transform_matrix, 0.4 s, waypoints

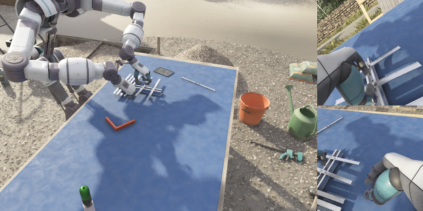R 667 -270 120, -33 46 -82, 93 0 -38, 12, tips 21 42 153, 33 74 155, 9 74 154. L 688 -35 61, 5 0 -100, -100 0 -5, 12, tips 24 -36 133, 26 -81 135, 9 -55 92. Base. Camera 1231 -1429 968, -24 77 -59, 95 30 2
right matrix: 0.173 0.927 -0.334 0.667 0.889 -0.001 0.457 -0.270 0.423 -0.376 -0.824 0.120; gripper: 0.012; thumb: 0.021 0.042 0.153; index: 0.033 0.074 0.155; middle: 0.009 0.074 0.154
left matrix: 0.002 -0.999 0.046 0.688 -1.000 -0.002 -0.004 -0.035 0.004 -0.046 -0.999 0.061; gripper: 0.012; thumb: 0.024 -0.036 0.133; index: 0.026 -0.081 0.135; middle: 0.009 -0.055 0.092
base: 0.000 0.000 0.000

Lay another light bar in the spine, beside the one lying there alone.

right matrix: 0.173 0.927 -0.333 0.667 0.889 -0.002 0.457 -0.270 0.423 -0.376 -0.825 0.121; thumb: 0.021 0.041 0.154; middle: 0.009 0.074 0.155
left matrix: 0.003 -0.999 0.044 0.688 -1.000 -0.003 -0.001 -0.035 0.002 -0.044 -0.999 0.085; index: 0.026 -0.082 0.135; middle: 0.009 -0.055 0.093
